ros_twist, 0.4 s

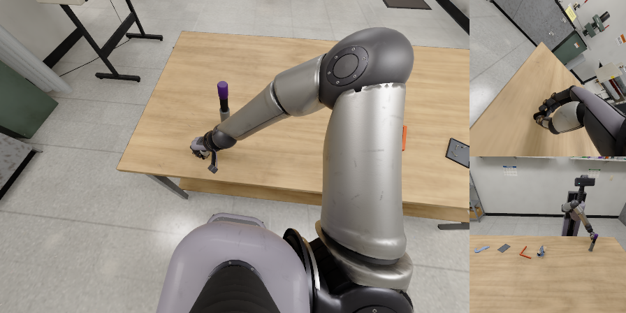R 355 164 35, 0 0 -100, 26 96 0, 5, tips 12 31 104, 19 49 105, 5 48 105, -8 36 47. Base. Head 8 64. Camera 112 8 566, 43 6 -90, 14 -99 0

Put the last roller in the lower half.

twist: {linear: {x: 0.065, y: -0.137, z: 0.029}, angular: {x: 0.00, y: 0.00, z: -0.27}}
gripper: {position: 0.000}
thumb: {thumb_x: 0.000, thumb_y: 0.000, thumb_z: 0.000}
index: {index_x: 0.000, index_y: 0.000, index_z: 0.000}
middle: {middle_x: 0.000, middle_y: 0.000, middle_z: 0.000}
ring: {ring_x: 0.000, ring_y: 0.000, ring_z: 0.000}
cmd_vel: {linear: {x: 0.000, y: 0.000}, angular: {z: 0.000}}
head: {pan: 0.00, tilt: 0.00}
